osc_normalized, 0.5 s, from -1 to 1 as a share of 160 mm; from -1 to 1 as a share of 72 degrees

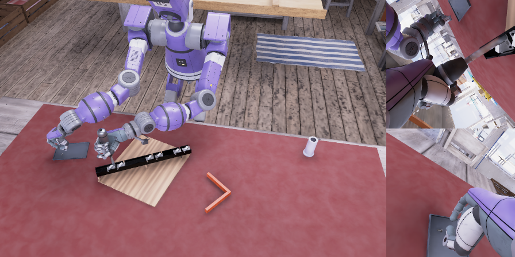R 616 -417 38, 1 -2 -100, -13 -99 2, 3, tips 18 34 106, 19 61 108, 7 43 74, -10 40 66. L 730 -152 175, 98 -16 -14, 17 98 7, 0, tips 35 -63 103, 20 -36 70, 5 -35 69, -9 -32 64. Base. Camera 1408 366 1082, -70 -16 -70, -21 98 -1

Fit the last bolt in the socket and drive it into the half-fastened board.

[0.021, 0.000, -0.078, -0.015, 0.000, 0.056, 0.94, 0.000, 0.000, 0.000, 0.000, 0.000, 0.000, 0.000, 0.000, 0.000, 0.000, 0.000, 0.000, 0.000, 0.000, 0.000, 0.000, 0.000, 0.000, 1.00, 0.000, 0.000, 0.000, 0.000, 0.000, 0.000, 0.000, 0.000, 0.000, 0.000, 0.000, 0.000, 0.000, 0.000, 0.000]
